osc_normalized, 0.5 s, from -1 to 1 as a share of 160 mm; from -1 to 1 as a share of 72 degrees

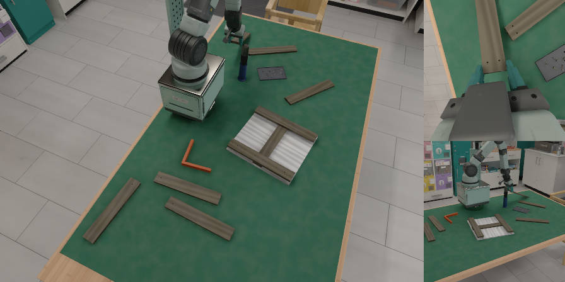R 49 397 128, -3 36 -93, 100 7 0, 51. Camera 463 -848 1108, -23 51 -83, 91 41 0

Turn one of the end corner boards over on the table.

[0.011, -0.116, -0.475, -0.230, -0.013, 0.000, 0.10]
